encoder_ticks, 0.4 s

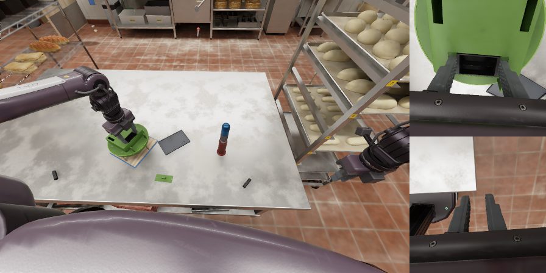R joints 121 84 -125 114 -85 1 -71, 379 -401 193, 0 0 -100, 18 -98 0, 20. L joints 95 69 -112 92 -73 2 4, 458 418 126, 0 0 -100, 95 -31 0, 57. Torso joints 749. Base. Head 10 55. Camera 126 12 689, 56 10 -82, 17 -98 0
3421,3002,627,3348,1086,2057,1245,20,3131,2838,779,3090,1219,2066,2092,57,749,0,0,2048,2162,2673

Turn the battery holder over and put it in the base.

3421,3003,627,3349,1085,2057,1245,20,3144,2853,787,3100,1200,2067,2092,72,749,0,0,2048,2160,2673
